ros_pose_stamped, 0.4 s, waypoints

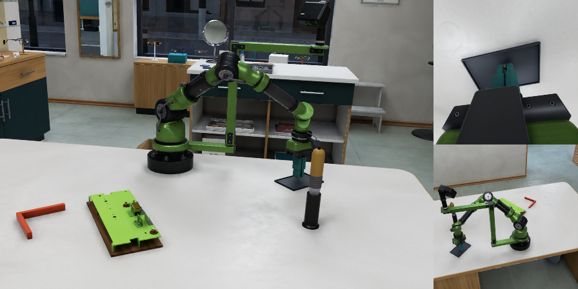R 43 467 29, 0 1 -100, -65 76 1, 6. Camera 1586 345 612, -95 -10 -31, -12 99 4
pose: {position: {x: 0.0432, y: 0.4669, z: 0.0286}, orientation: {x: -0.346, y: 0.938, z: 0.007, w: 0.003}}
gripper: {position: 0.0062}

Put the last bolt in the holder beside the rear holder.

pose: {position: {x: 0.0469, y: 0.4669, z: 0.0332}, orientation: {x: -0.056, y: 0.998, z: 0.008, w: 0.003}}
gripper: {position: 0.0002}
